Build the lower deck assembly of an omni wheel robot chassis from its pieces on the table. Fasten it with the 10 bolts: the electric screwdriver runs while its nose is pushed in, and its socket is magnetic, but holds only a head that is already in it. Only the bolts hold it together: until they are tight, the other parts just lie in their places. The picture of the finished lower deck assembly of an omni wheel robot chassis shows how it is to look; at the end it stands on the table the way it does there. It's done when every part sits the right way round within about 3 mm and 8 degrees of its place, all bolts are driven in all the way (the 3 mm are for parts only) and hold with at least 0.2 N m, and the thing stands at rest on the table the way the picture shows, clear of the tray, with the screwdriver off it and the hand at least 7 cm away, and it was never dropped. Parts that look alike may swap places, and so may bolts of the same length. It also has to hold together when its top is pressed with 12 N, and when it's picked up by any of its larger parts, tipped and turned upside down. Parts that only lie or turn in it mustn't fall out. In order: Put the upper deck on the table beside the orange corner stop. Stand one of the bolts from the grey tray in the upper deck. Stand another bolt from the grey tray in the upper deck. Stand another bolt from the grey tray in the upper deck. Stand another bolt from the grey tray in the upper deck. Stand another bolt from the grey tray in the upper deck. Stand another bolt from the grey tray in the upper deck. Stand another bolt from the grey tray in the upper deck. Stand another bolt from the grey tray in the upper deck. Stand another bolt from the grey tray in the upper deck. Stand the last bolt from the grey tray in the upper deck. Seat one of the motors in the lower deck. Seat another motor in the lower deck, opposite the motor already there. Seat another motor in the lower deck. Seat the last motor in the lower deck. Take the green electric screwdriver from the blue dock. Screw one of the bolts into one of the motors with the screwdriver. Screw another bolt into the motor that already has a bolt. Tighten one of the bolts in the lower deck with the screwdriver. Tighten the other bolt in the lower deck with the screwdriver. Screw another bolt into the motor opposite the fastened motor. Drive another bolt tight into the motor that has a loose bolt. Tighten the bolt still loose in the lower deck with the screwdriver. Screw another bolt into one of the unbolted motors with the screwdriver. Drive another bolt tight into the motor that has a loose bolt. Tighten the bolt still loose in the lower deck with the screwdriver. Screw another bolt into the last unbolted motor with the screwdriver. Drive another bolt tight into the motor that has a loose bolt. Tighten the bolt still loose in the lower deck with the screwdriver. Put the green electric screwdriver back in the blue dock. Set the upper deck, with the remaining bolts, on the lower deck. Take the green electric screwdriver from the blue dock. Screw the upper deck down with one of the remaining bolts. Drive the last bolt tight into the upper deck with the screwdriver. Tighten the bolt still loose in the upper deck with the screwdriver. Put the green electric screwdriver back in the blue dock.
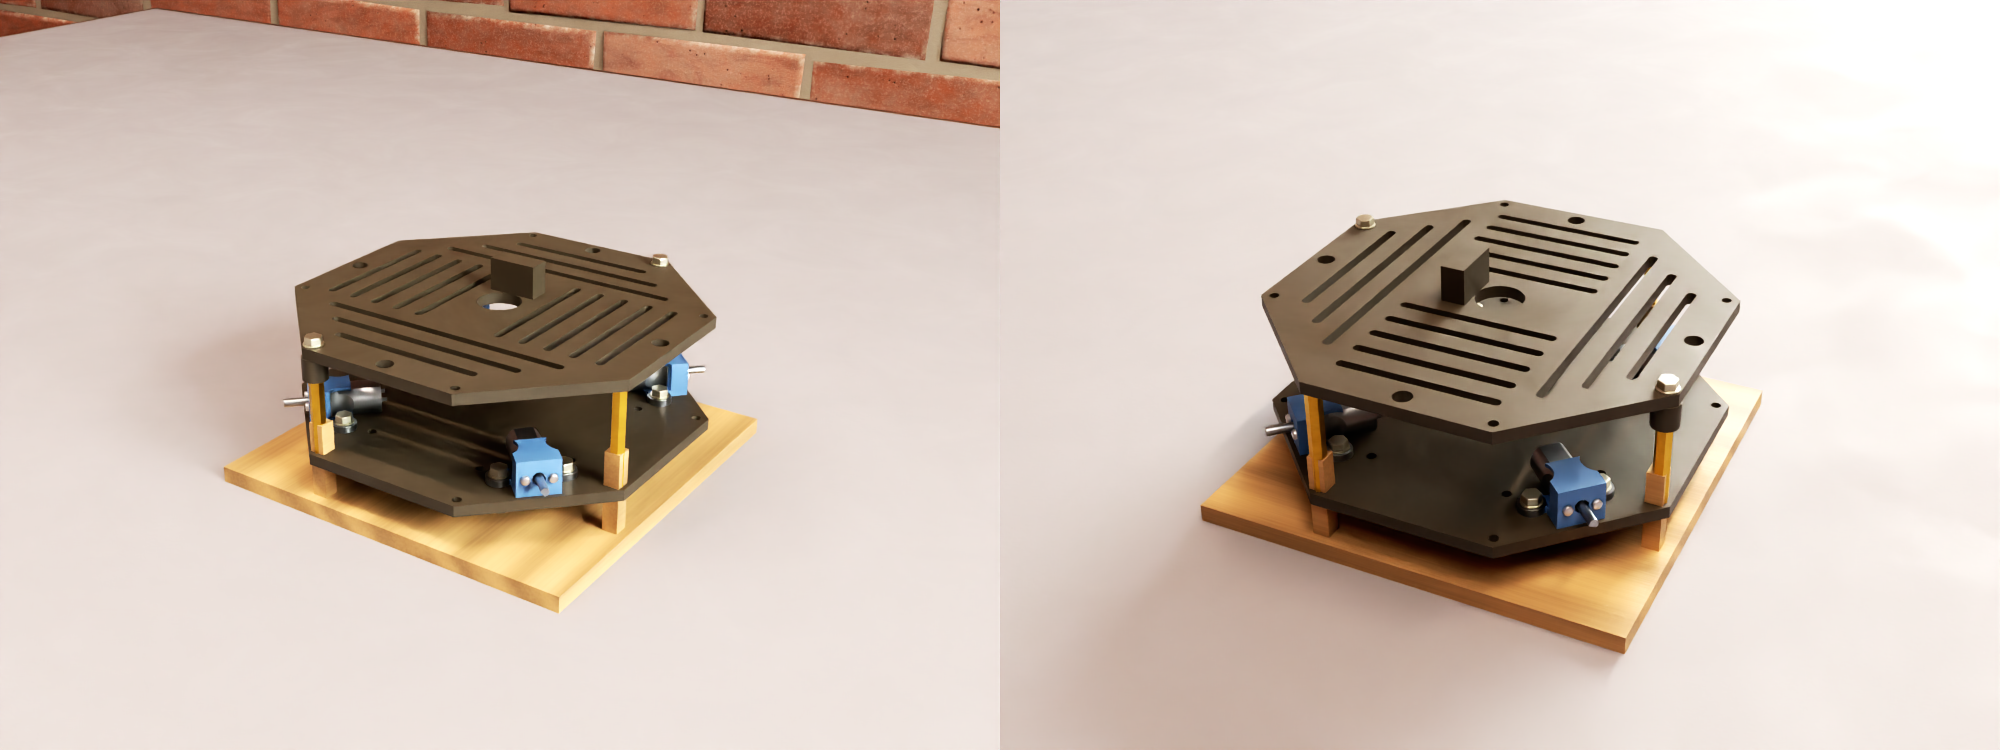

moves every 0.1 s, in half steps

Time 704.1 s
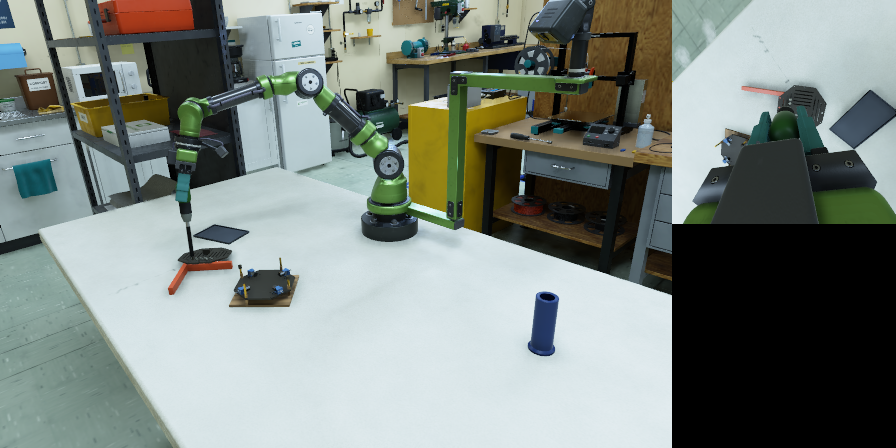C522 R391598549476594477469515594037e478535586

R500480502
R500494502
hold
hold
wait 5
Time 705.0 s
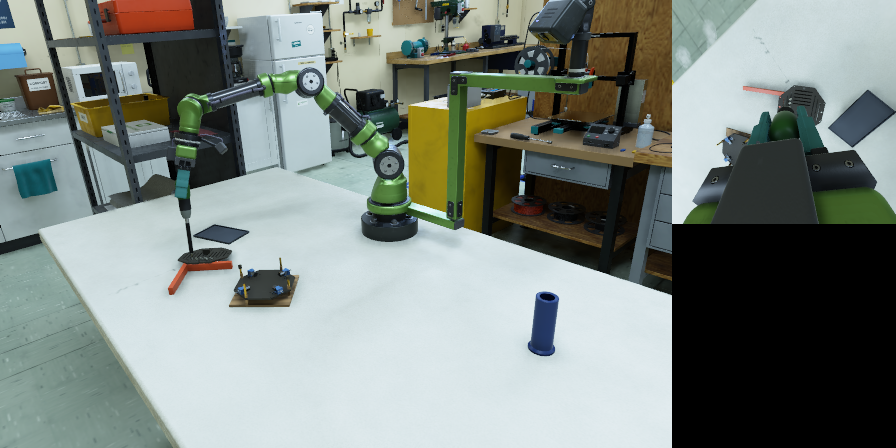C522 R391597549476594477469515594037e478534585

hold
hold
hold
hold
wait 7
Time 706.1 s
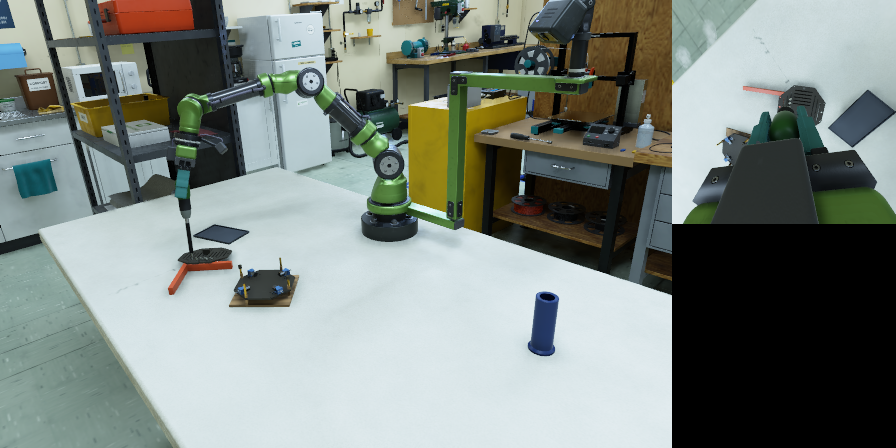C522 R391597549476594477469515594037e478534585

hold
hold
hold
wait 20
R505498497
